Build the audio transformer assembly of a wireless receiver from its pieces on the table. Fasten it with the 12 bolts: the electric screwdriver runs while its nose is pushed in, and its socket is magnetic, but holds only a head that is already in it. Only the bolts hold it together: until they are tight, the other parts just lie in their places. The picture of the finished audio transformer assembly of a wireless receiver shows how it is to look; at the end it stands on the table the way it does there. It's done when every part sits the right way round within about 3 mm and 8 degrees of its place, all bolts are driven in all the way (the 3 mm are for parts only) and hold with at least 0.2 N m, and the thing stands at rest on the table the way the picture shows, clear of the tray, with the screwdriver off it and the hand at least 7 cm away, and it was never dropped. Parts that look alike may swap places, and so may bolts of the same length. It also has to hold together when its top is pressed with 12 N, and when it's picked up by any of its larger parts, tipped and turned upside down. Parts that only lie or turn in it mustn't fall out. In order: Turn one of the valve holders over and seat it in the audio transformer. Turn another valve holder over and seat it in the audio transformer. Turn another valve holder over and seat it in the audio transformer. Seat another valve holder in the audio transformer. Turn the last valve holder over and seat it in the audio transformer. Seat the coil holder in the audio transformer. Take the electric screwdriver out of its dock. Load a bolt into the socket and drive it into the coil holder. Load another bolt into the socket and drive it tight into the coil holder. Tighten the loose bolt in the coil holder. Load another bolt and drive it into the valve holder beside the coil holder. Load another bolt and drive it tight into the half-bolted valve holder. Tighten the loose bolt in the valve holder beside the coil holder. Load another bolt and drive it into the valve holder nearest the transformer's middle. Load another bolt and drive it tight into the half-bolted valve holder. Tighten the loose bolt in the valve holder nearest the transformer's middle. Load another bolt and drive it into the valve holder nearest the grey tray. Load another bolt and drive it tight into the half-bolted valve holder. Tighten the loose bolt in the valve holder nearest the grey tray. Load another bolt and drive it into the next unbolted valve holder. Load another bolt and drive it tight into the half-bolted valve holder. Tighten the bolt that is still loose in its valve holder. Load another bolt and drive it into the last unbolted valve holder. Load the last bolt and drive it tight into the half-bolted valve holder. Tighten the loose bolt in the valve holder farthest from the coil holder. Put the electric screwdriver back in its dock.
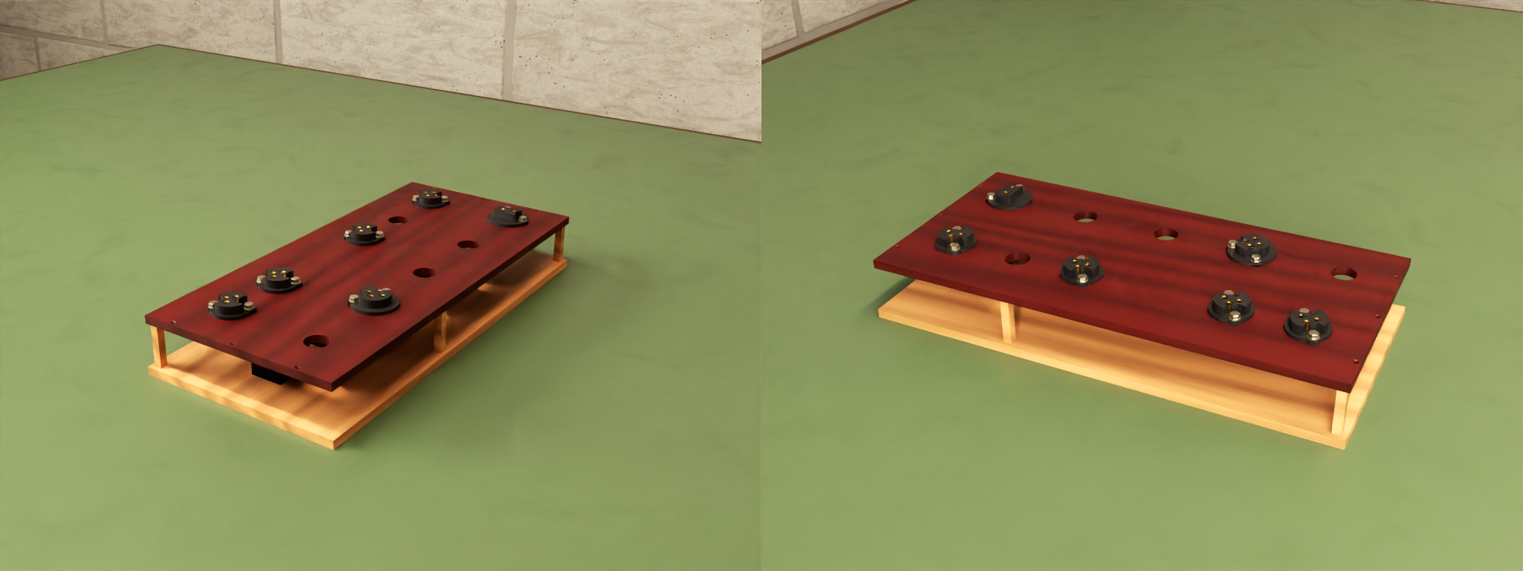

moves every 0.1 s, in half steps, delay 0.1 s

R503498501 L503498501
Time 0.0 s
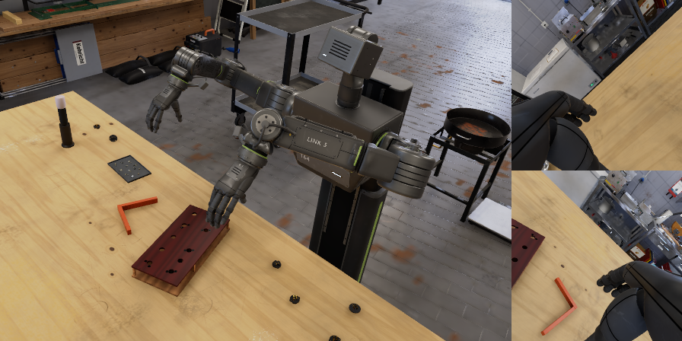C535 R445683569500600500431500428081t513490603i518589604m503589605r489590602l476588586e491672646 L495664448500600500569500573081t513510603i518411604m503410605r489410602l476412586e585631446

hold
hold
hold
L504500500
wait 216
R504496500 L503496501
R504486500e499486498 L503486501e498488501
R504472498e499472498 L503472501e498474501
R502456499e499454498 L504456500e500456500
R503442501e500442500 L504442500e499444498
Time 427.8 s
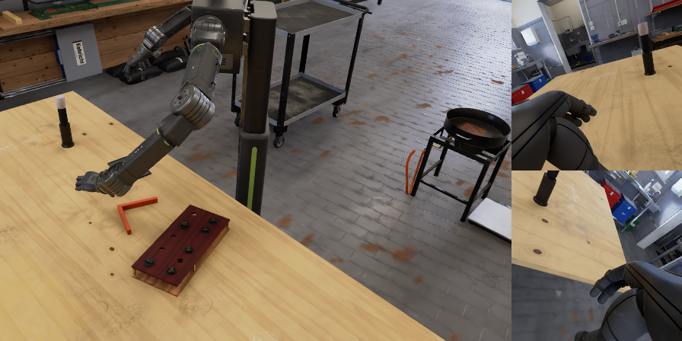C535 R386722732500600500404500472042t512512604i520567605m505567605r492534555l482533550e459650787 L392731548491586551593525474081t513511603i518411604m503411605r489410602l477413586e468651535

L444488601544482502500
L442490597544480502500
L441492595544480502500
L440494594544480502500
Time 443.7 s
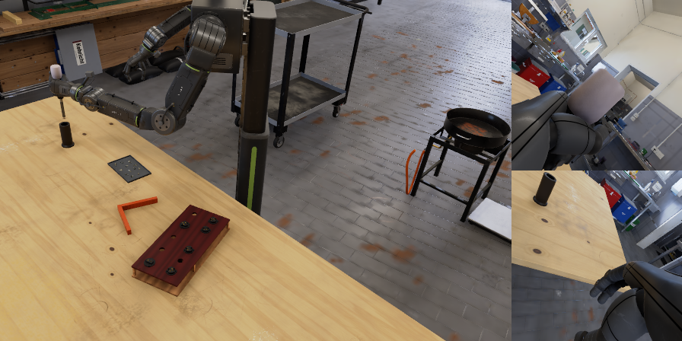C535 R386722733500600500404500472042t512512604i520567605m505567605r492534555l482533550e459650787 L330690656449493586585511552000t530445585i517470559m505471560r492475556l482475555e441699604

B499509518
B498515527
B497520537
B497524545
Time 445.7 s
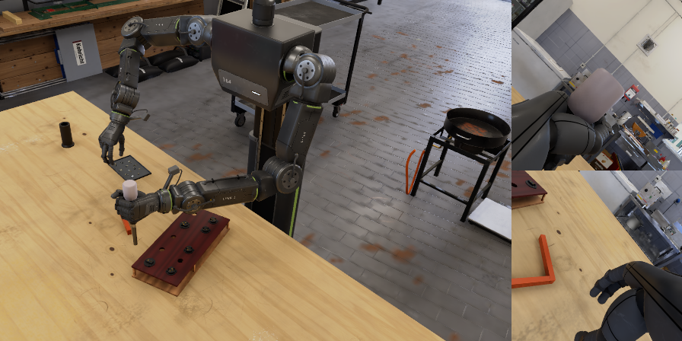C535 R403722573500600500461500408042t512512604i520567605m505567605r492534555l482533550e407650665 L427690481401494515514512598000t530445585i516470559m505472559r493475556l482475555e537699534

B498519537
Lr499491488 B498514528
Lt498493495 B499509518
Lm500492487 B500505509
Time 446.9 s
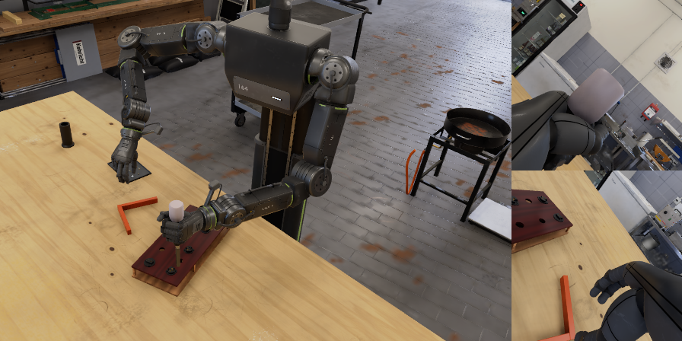C535 R417722553500600500473500404042t512512604i520567605m505567605r492534555l482533550e409650644 L453690464400494502501512599000t530445585i516470559m505472559r492475556l482475555e555699532

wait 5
Lt498494496
hold
Lm500492488
Lt499494496
hold
hold
hold
Rt500499500i499501500m500499500
Rt500494501i498507501m499489496 Lt498494497m500492489
Rt500486501i496515501m499478483
Rt500481499i495519499m500474468
Rt501484498i495515498m501482465 Lr500491487
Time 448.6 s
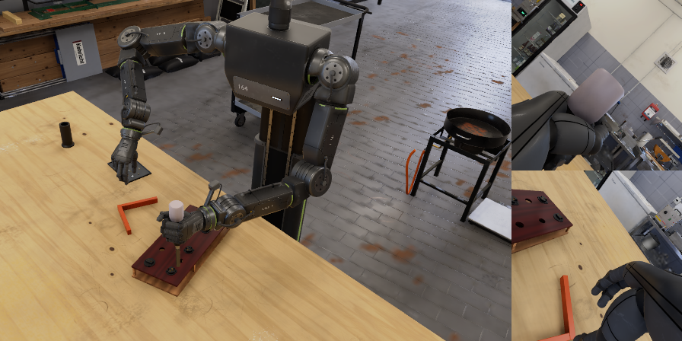C535 R417722553500600500473500404047t512506605i518574606m504555599r492534555l482533550e409650644 L453690464400494502501512599000t530445586i516470559m505471559r492475556l482475555e555699532

Rm501491475
Ri498502499
Rm500499496 Li502490489m500493487
Rt500499500
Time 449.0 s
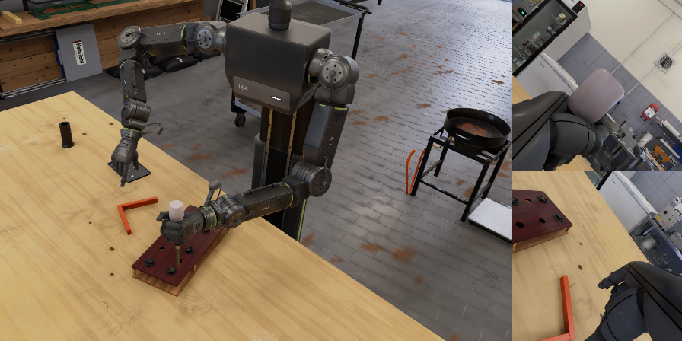C535 R417722553500600500473500404059t513490604i513587604m505537565r492534555l482533550e409650644 L453690464400494502501512599000t530445586i516470559m504470560r493475556l482475555e555699532

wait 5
Lt499493495m500493486
Ll501491482
hold
hold
Li501489489
hold
hold
hold
Lm501493486
Rt500504501i500498501
R501500502t500508501i500493500 L507500501497500495500
R497502504498500501500t500511498i500488493 L511504503493500490500t498493496
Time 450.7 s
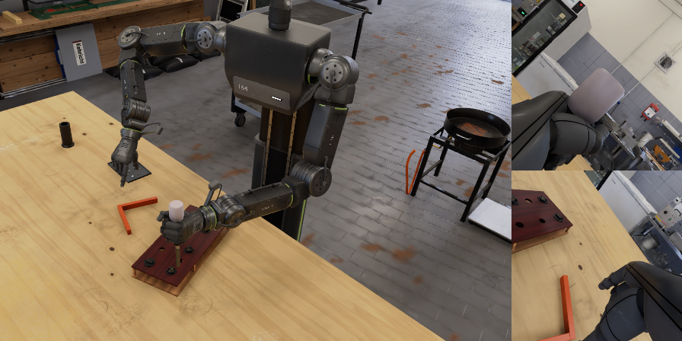C535 R417722553500600500473500404058t513491604i513586605m505536563r492534555l482533550e409650644 L453690464400494502501512599000t531445585i517470559m505471560r493475556l482475555e555699532

R494506505497500499500t500511494i500488489 L519510506488498481500r499490488l500492482
R488508508496500500500i500490487 L526514507483498475500m500493485
R486512507496500500500t499503495i501491492 L530518507476498467500
R483512506493500499500t502497492i501490496 L531520509473498465500
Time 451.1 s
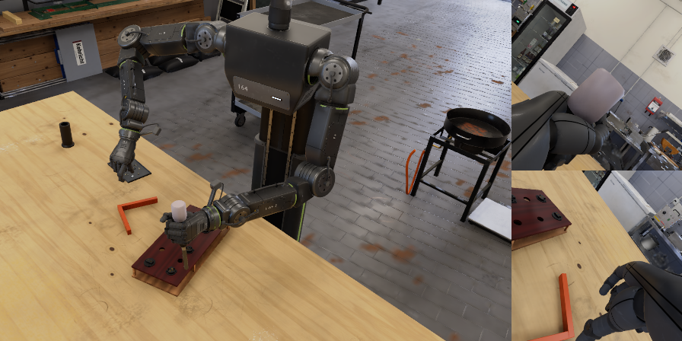C535 R415724553501600499473499404031t510510603i513570593m505537562r492534555l482533550e409649644 L455692465400505501502519598000t531445586i516470559m505471560r492475556l482475554e558700532

R480512506i501490499 L532522510472498463500
R480512506493500499500t499500489i501488500 L535524511473498460500
R481512507t500507493i501489501 L536524513473498460500t498493496
R482512509493500499500t501510495i501495500 L537526515473498460500
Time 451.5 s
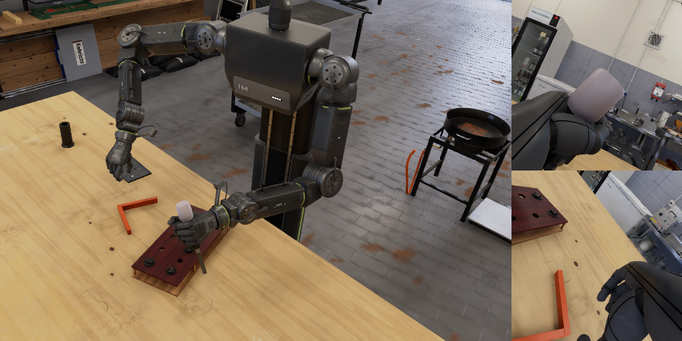C535 R412726554501600496473496404028t513507595i514558591m505537563r492534555l482533550e409649645 L460696466403523498505532595000t531445586i516470559m505472559r492475556l482475554e564700533

R482512509t501511498i501496500 L537526515473500460500m500492487
R482512509493500499500t501510499 L539528514473500460500
R482514509t501510500 L539528514473502460500
R485514510493502499500t501510500 L538526512473502460500
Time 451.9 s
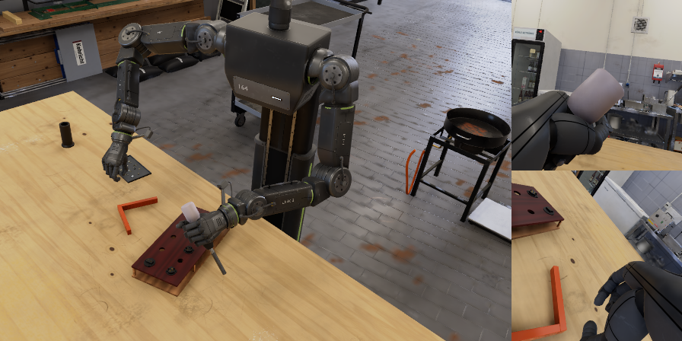C535 R408728555502600492473493404013t514519591i515552592m505537563r492534555l482533550e409648646 L466702468411545491514545588000t530445586i516470559m505472559r492475556l482475554e570701534

R485514510t500499499i500497499m500500499 L536524513473504460500
R483514511493500499500t500500498i501494497m500500497r500500498l500500498 L533522512474504462500
R482514514t500501498i501493497l501500498 L536524513475504461500t497493495
R483512515496498500500m500500497r500500497 L539524511475502459500m500492488
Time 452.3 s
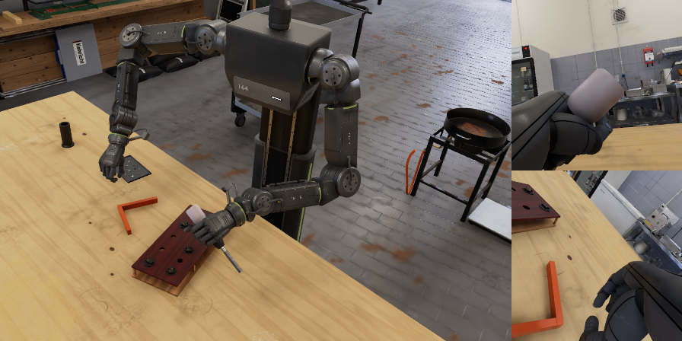C535 R405731557503599488473489404005t514524590i516547590m505537561r492534554l482533549e410648646 L473708470425563483528554579000t530445586i516470559m505472559r492475556l482475554e577700533

R486510516497498499500t500504499i500498499m500500497l501500498 L541522510475504459500e541484483
R488510520497496499500t500499502i499506503m500500502r500500502l500500501 L543522509475504459500t498493495
R489510522496496497500t500501502m500499503r500500502 L543520509475506459500
R489510522 L543520509475508459500
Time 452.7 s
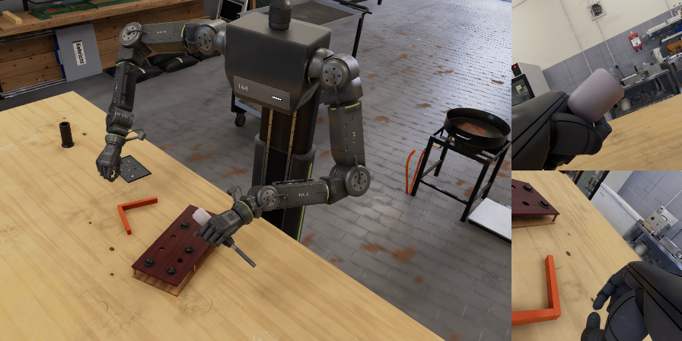C535 R402733559504599486474488404002t514527590i516547590m505536559r492534553l483533548e410648647 L480712471441576473543557570000t530445585i516470559m505472559r492475556l482475554e583698531

R489510522496498497500m500500502r499500502l500500501 L544518511475508459500
R486510521497496499500m500501501l500500501 L545518513477508460500e541476475
R486510521497496499500 L545520513477508460500
R486508521497496499500 L541518510477508460500
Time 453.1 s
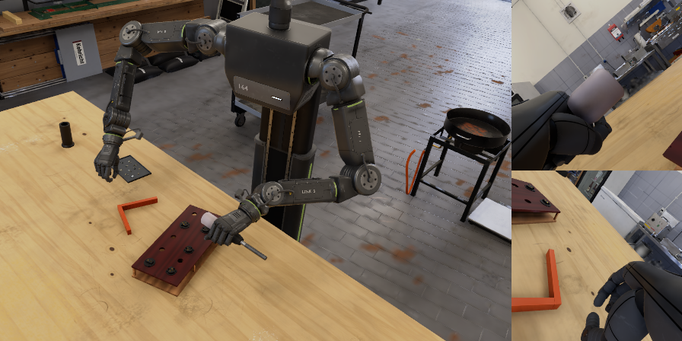C535 R400735562505599485476486404003t515528591i515550592m505536562r491534555l483533549e410647647 L487716473456583465557556561000t530445585i516470559m505472559r492475556l482475554e590695529

R489510522496496497500 L540520509476510458500m500492489
R489510522 L541520510476510458500t499494496r500491487
R489510522497496499500 L541520510478510457500
R490510521499496498500 L540518509479510459500
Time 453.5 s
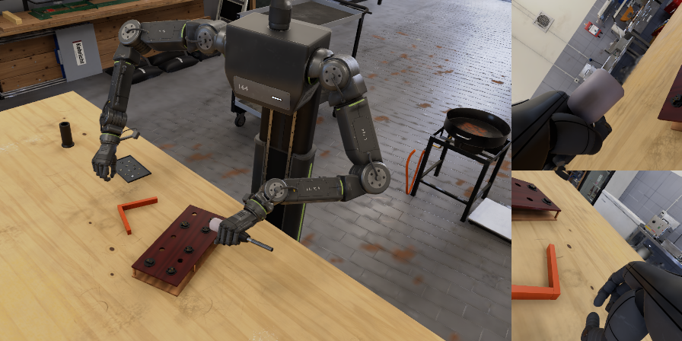C535 R397737566507598483478485404003t515528591i515550592m505537562r491534556l482533550e409645647 L495720474476585453574547548000t530445585i516470559m505471559r493475556l482475554e595691525

R491508522498496496500 L540516509479512459500
R492508524 L543516509479512459500
R494506528501496497500 L544516511479512459500
R497504529501496497500 L545516513481512458500
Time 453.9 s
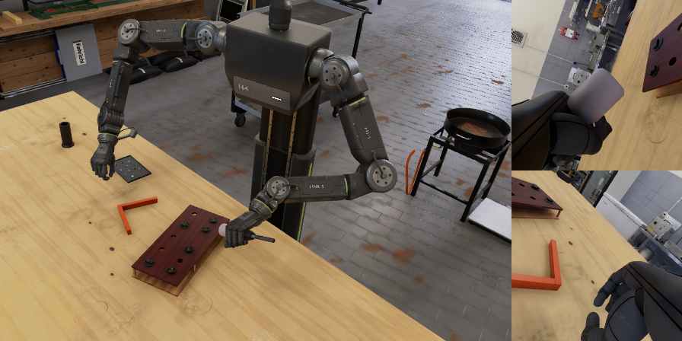C535 R395739570509598482480484403003t515528591i515550592m505537562r491534556l482533550e409644646 L502723475493582443586533538000t530445585i516470559m505471559r493475556l482475554e599688523

R499504528501496497500 L546516515481512458500e519478484
R499506528500496496500 L545514513481512458500m500491489
R497506529500494496500 L545514513481512458500
R497506529502494495500 L545514513482514460500
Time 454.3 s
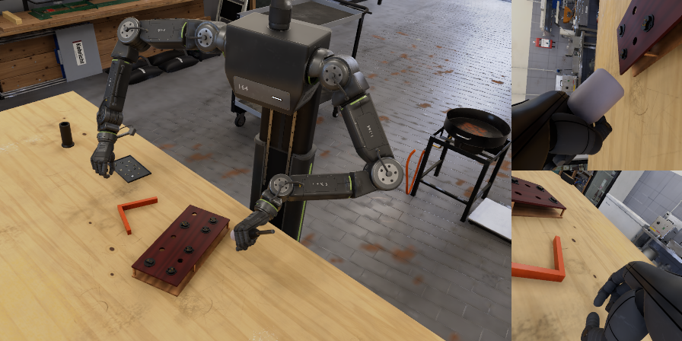C535 R394740574511598483482485403003t515528591i515550592m505537562r491534556l482533550e409643647 L510726477508575434595515528000t530445585i516470559m505471559r493475556l482475554e602685521

R496504527 L542514512483514459500t498494497r499491488
R496504527503496496500 L542512512483516459500
R497504529501496497500 L541512510483514457500
R496502527501494497500 L541512510483514457500i502490489
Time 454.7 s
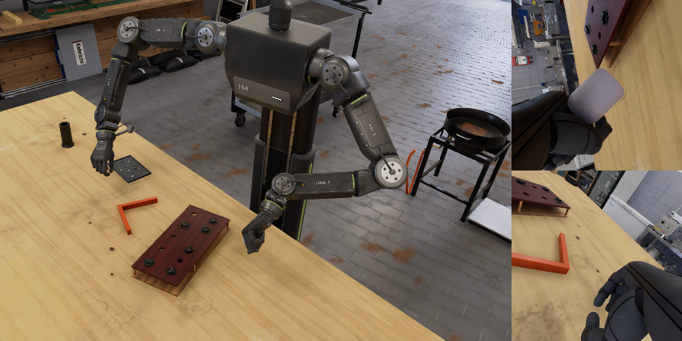C535 R393741578514598484484486402003t515528591i515550592m505537562r491534556l482533550e408642647 L516728478517565426598497520000t530445586i516470559m505471559r493475556l482475554e605682520

R494502528501494497500 L541512510483514459500
R494504528503494496500 L544512511483516459500
R494504528502496495500 L544510511485516458500
R498502526500496496500 L544510511485516458500l501491482
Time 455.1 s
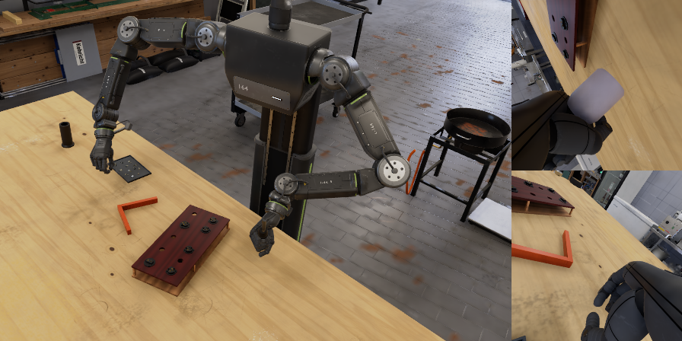C535 R392742583516597485487487402003t515528591i515550592m505537562r491534556l482533550e409642647 L524730479525551418596474513000t530445586i517470559m505471559r493475556l482475554e607680519

R499502528500496496500 L544506511485516458500m499491489
R499502528501496497500 L544506511485516458500
R499500528503496496500 L542504512488516459500t498493495
R500500527503496496500 L542506512488516459500
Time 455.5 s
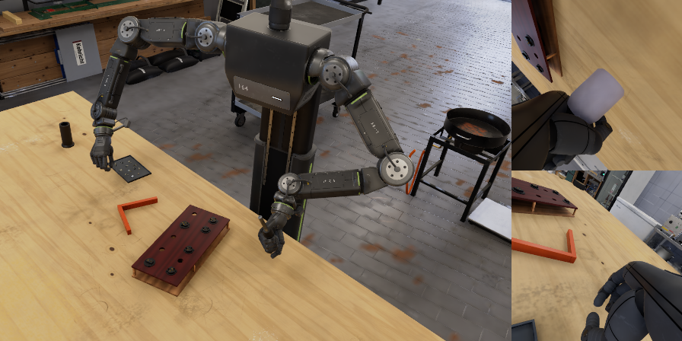C535 R391743588520597486489488401003t515528591i515550592m505537562r491534556l482533550e409642647 L532731481527535410586450506000t530445586i517470559m504471559r493475556l482475554e609678519

R501500529504496495500 L542506512488516459500
R503500528504496494500 L541506510485516458500
R503500528504496494500 L542506512487516457500e506490495
R504498525503496496500 L542508512487516457500
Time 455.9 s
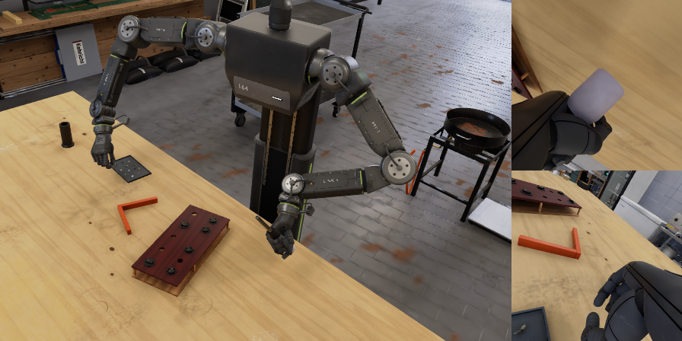C535 R391743592523597488491490401003t515528591i515550592m505537562r491534556l482533550e409641648 L538732483525521405572430503000t530445586i517470559m504471559r493475556l482475554e611676518

R502498526503496496500 L541506510488516459500l500492482e510494506
R502498526504496495500 L541506510490516458500m500491489e515502521
R500498527504496494500 L541504510490516458500e521506532
R500496527504496494500 L542506512490516458500t499494496e523508536
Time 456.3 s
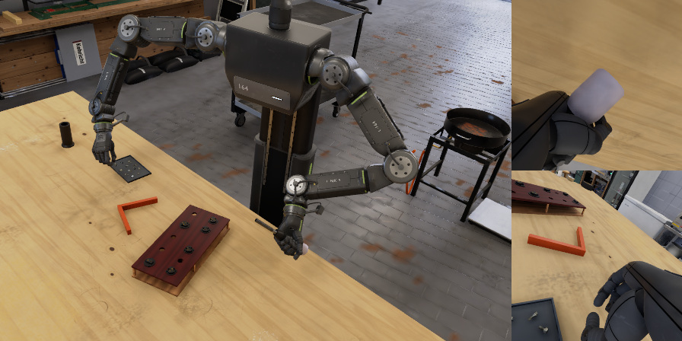C535 R392743596525596490493492401003t515528591i515550592m505537562r491534556l482533550e409640648 L544733484520510402555417503000t530445586i517470560m504471559r493475556l482475554e613675519

R500496527504496495500 L540504513490516458500e522508538
R501496529504496495500 L539504511490516458500i501490488e523508540
R501498529504496495500 L538502512490518458500e523506540
R500498527502496495500 L538500512490518458500e523504540
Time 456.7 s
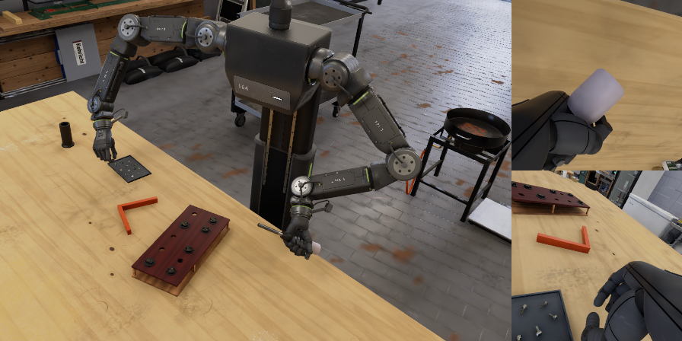C535 R392742601529595493495495400003t515528591i515550592m505537562r491534556l482533550e409640648 L551733486510498401530405505000t530445585i516470559m504471559r493475556l482475554e616677526

R500498527502496495500 L538500512490516458500m501491489e521504541
R502498526503496496500 L538500512491516457500e519504542
R503498528504496495500 L537500510491516457500t498495497e519502542
R503498528504496495500 L537500510491516457500e519500542
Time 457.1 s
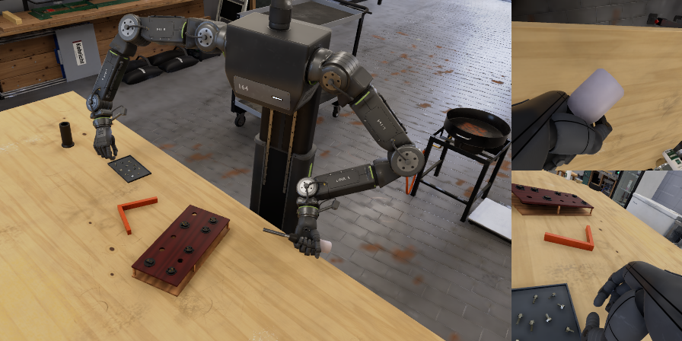C535 R391742605532595496497496400003t515528591i515550592m505537562r491534556l482533550e409640649 L557733488498492400506401508000t530445585i516470559m505471559r493475556l482475554e620678532

R500498527504496494500 L537502510491516457500e519500542
R499498528504496494500 L538502512491516457500m500491489e517500543
R500498527504496495500 L536502513491516457500r499490488e517498541
R502498526504496495500 L533500512492514459500i502491488e515496537
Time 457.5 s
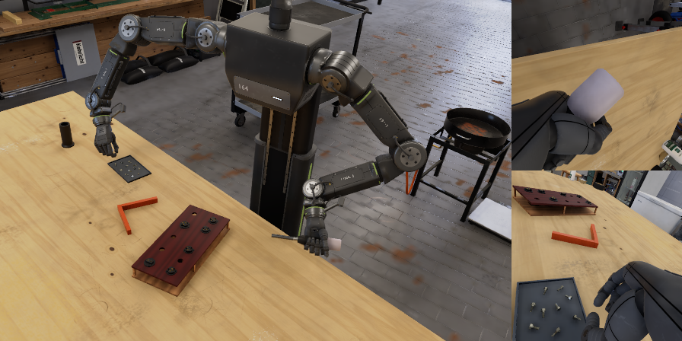C535 R391742610535594498500498400003t515528591i515550592m505537562r491534556l482533550e409640649 L563734489486488402481403514000t530445585i516470559m505471559r493475555l482476554e623677539

R502498521 L528500510494512467500
R502498517501498497500 L523500506496508475500m499491489e511496521
L515498503497506486500
L508498503
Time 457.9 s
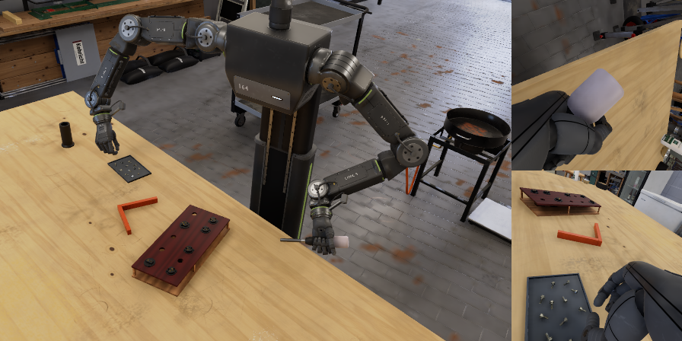C535 R391742614537593500501500400003t515528591i515550592m505537562r491534556l482533550e409640649 L567734491477488403464409519000t530445585i517470559m505471559r493475555l482476554e626677544

R501498502
hold
hold
Li502491487
Lr498490488
hold
Lt498495497
hold
hold
Lm500491490
Ll500492483
Lr499490489
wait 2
Li501491487
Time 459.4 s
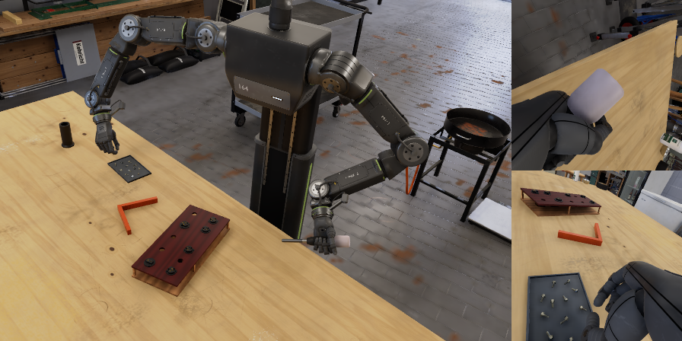C535 R391742614537593500501500400003t515528591i515550592m505537562r491534556l482533550e409640649 L567734491476488404463409520000t530445586i517470559m504471559r492475556l482476554e626677546

hold
hold
Lr500490488
hold
Lt498496497
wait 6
Lr499491488
hold
hold
hold
Lt499495498m501491489
hold
Lr498490488
hold
Li502490488m500491489l500491482
Lt498494496
hold
Lm499491489r499490488
hold
hold
hold
hold
hold
Lt498494496
R501500502500502500500
R501502506500506500500 Lr500490488
R501508511500516500500
R501512515500526500500
R501518520500536500500
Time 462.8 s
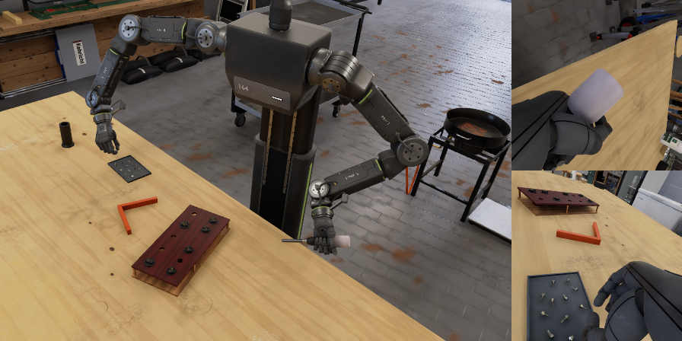C535 R391742615537593499498500400003t515528591i515550592m505537562r491534556l482533550e409640649 L567734491476488404463409520000t530445586i517470559m504471559r493475556l482476554e626677546

R503522523500540500500
R504526525500544500500
R503526528500546500500 Lr499490488
R503526528500546500500
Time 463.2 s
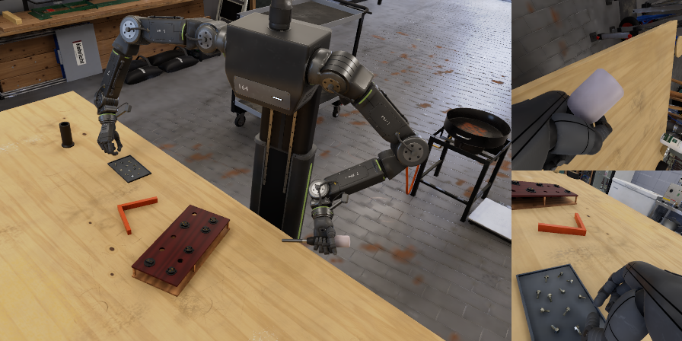C535 R391746618536593491476500403003t515528591i515550592m505537562r491534556l482533550e410640650 L567734491476488404463409520000t530445586i517470559m504471559r493475556l482476554e626677546

R501524529501544502500
R501522524501538502500
R501516520503530501500 Lm500491490
R500510513503520501500 Ll501491482
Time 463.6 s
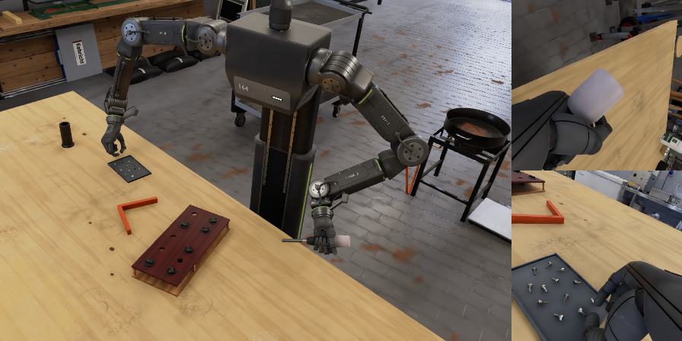C535 R391750622533593482452500412003t515528591i515550592m505537562r491534556l482533550e411642651 L567734491476488404463409520000t530445586i517470559m504471559r493475556l482476554e626677546

R501504506500510500500 Lr498490488
hold
hold
hold
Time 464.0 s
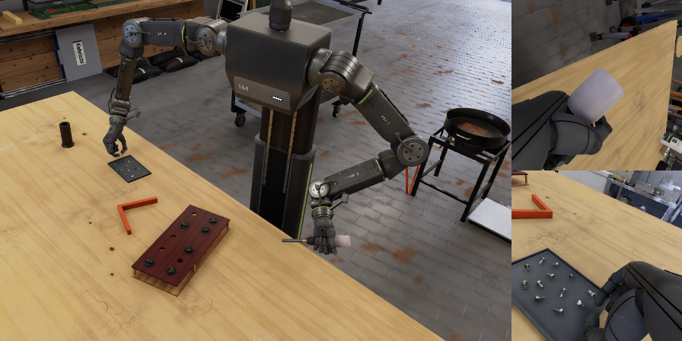C535 R391752623531593479445500417003t515528591i515550592m505537562r491534556l482533550e411642652 L567734491476488404463409520000t530445586i517470559m505471559r492475556l482476554e626677545

hold
hold
Ll500491482
hold
hold
Lr499490489
hold
Lt499494496
Li501491487
hold
hold
Ll499492483
hold
Lm500491489r500490488
hold
hold
Lt498495497l500491483
hold
hold
hold
Lr499491488l500491482
Li502491487
hold
hold
hold
Lr498490488l501491483
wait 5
R503504492500492500500
R505508484500484500500
R510514475500476500500 Lr499490488l500491483
R511516469500474500500
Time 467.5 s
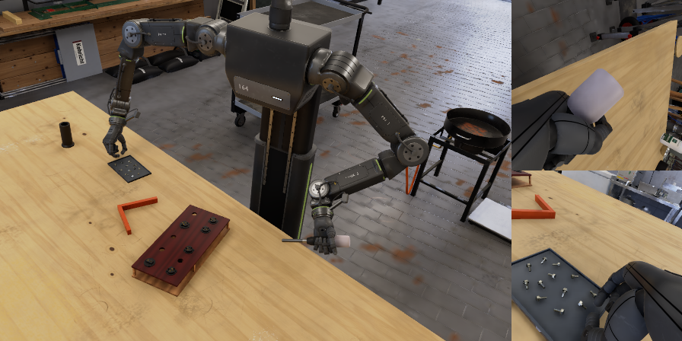C535 R392752622532593481448500415003t515528591i515550592m505537562r491534556l482533550e411643651 L567734491476488404463409520000t530445585i517470559m505471559r492475555l482476554e626677546

R509518478501480502500
R504516487500488500500
R503516496 Lt498496497
R502514499t500502500i500497500
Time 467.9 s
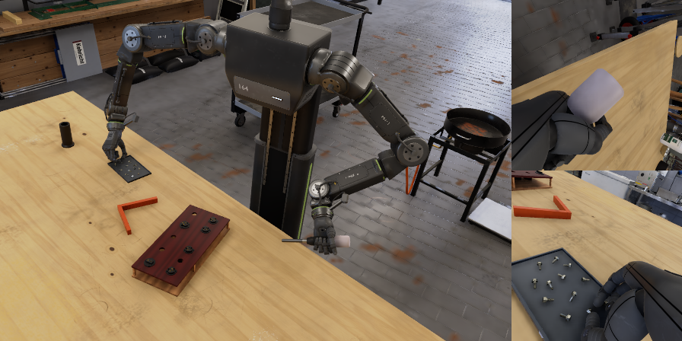C535 R393755619534593485458500409003t515528591i515550592m505537562r491534556l482533550e411647650 L567734491476488404463409520000t530445585i517470559m505471559r492475555l482476554e626677545

R502510499t500505500i500495500
R502506499i500495500
Rt500504500i501495500 Li501490488l499492483
R502502499t500503500i501496499 Lr500490489
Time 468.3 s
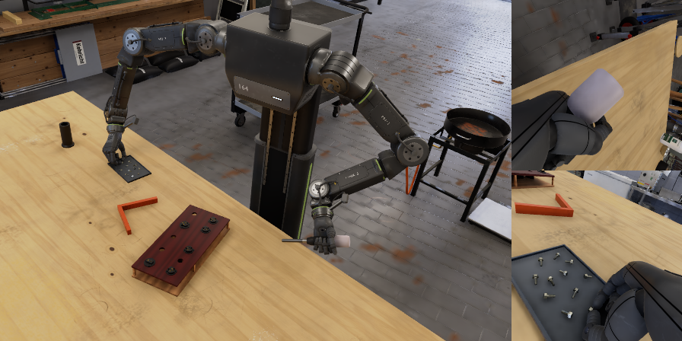C535 R393757618535593485459500409000t515532591i515546592m505537562r491534556l482533550e412650649 L567734491476488404463409520000t530445585i517470559m505471559r492475555l482476554e626677546

Rt500503500
Rt500500499
Rm500500499r500500498l500500499
R504504498t500500499m500500498l500500498 Ll500491483
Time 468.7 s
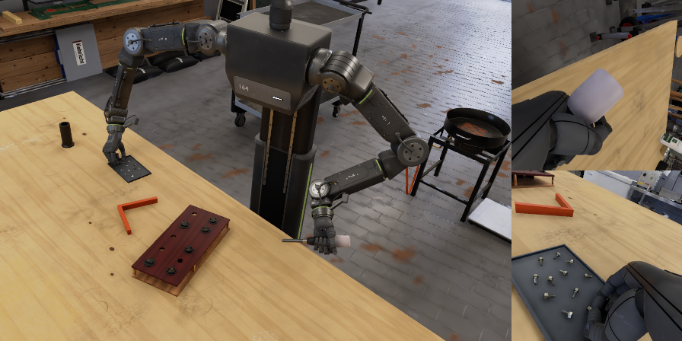C535 R393757618534593485459500409000t515533591i516544592m505537562r491534556l482533550e412650649 L567734491476488404463409520000t530445585i516470559m505471559r493475556l482476554e626677546

Rm500500497r500500497
R503502501 Lt498495498r499490488
Rl500501499
Li502490488
Rr500501499 Ll501491483
hold
Lr498490488
hold
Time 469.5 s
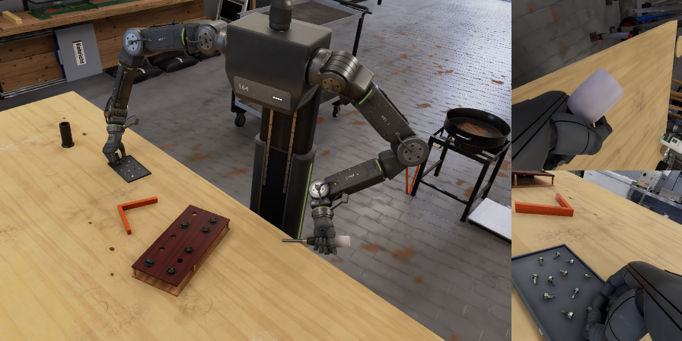C535 R393758618534593485459500409000t515533590i516544591m505537559r491535552l482534547e412650649 L567734491476488404463409520000t530445585i517470559m505471559r492475556l482476554e626677546

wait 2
Lt499495496
hold
Ll500492483
Lt498495497
Lr499490488
hold
R503498501
R503494501
R501488502
R498484501
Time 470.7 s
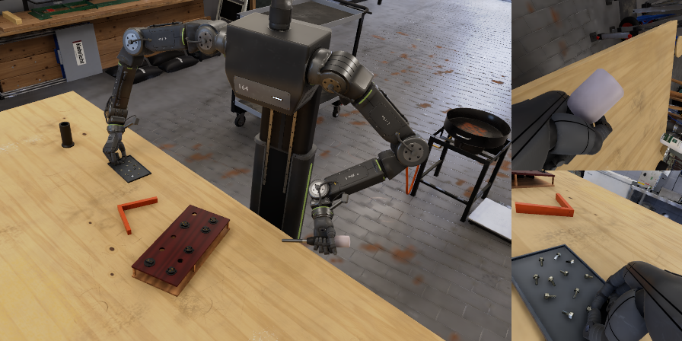C535 R393757618534593485459500409000t515532590i516543592m505537559r491535552l482534547e412649649 L567734491476488404463409520000t530445585i517470559m505471559r492475556l482476554e626677546

R500478500t500502499
R502476499
R502476499 Li502491487
R502480499
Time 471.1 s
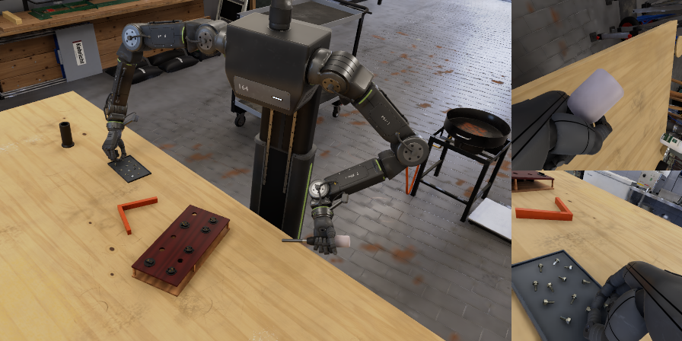C535 R393754618534593485459500409000t515533590i516544592m505537559r491535552l482534547e411646650 L567734491476488404463409520000t530445585i517470559m505471559r492475556l482476554e626677546

R502486499 Lr500490488
hold
hold
hold
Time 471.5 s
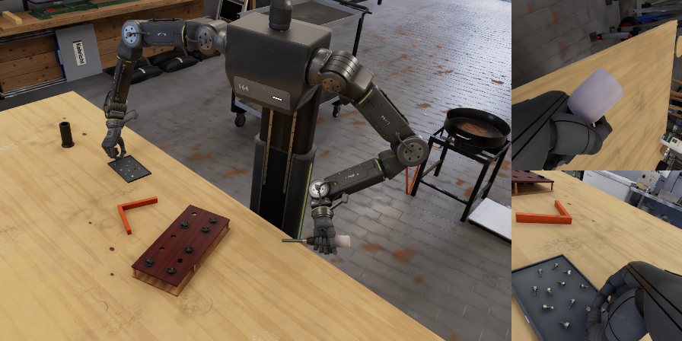C535 R393752618534593485459500409000t515533590i516544592m505537559r491535552l482534547e411643651 L567734491476488404463409520000t530445585i517470559m505471559r493475556l482476554e626677546

Rt501502500
hold
Lr499490488
hold
hold
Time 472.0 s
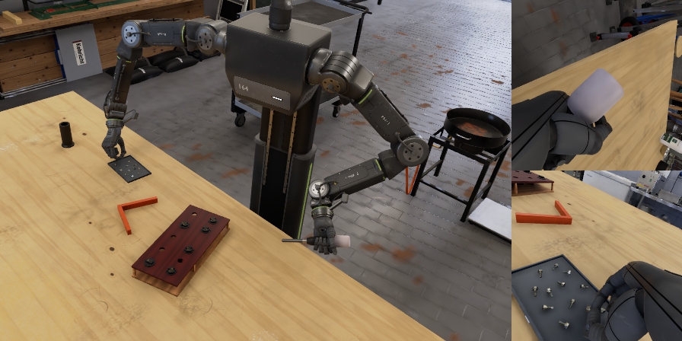C535 R393752618534593485459500409000t515533591i516544592m505537559r491535552l482534547e411643651 L567734491476488404463409520000t530445585i517470559m505471559r493475556l482476554e626677546

Lm499491490
Lr498491488
hold
hold
hold
Li501490488
hold
Lm500491489
Lt499495497
hold
Lr500490488
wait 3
Rt500502499
Lm500491489
hold
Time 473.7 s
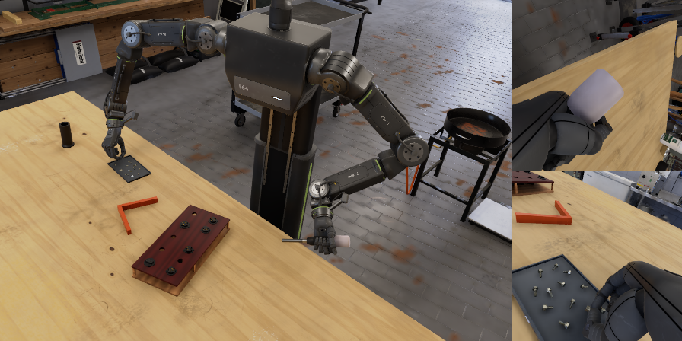C535 R393752618534593485459500409000t515533591i516544592m505537559r491535552l482534547e411643651 L567734491476488404463409520000t530445585i516470559m504471559r493475555l482476554e626677546

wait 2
R504498500 Li502491487
R514496493502500499500i500498499m500500499 L500504500503500501500r499490489
R529494483504500495500 L498506501e495508516
R553494468509498491500 L496512502
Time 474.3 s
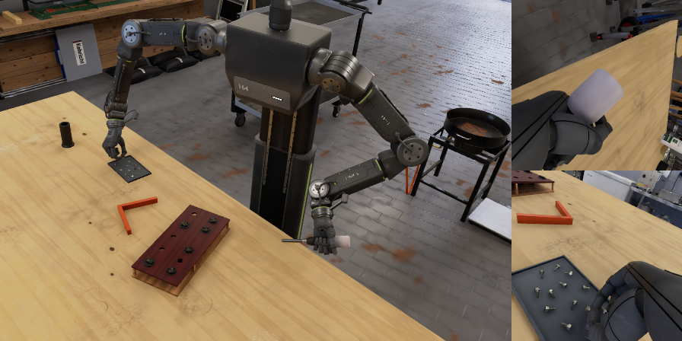C535 R394752617535593485459501409000t515533591i516544592m505537559r491535552l482534547e411643651 L567734491476488404463409520000t530445585i517470559m505471559r493475556l482476554e626677546

R576494454511498486500 L494516505e490518528
R595494440511498483500l500500499 L492518506502500499500
R607492432513498482500 L489518505r498490488e485524528
R612486429515498481500t500503498 L489516505
